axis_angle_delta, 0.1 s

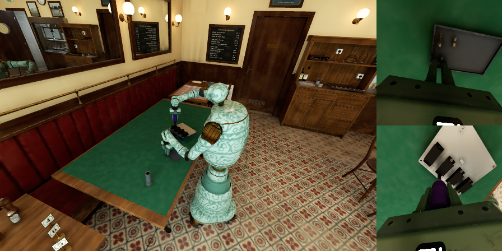R 552 -249 193, 0 0 -100, -87 -50 0, 37. L 469 83 19, 0 0 -100, -94 35 0, 12. Base. Camera -81 1052 996, 30 -80 -52, -93 -37 4

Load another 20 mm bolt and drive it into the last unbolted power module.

right position: 0.0 0.0 -0.4; rotation: 0.37 -0.92 0.12 0.1; gripper: 2.7
left position: 0.0 0.0 -0.3; rotation: 0.33 0.92 -0.23 0.1
base: 0.0 0.0 0.0
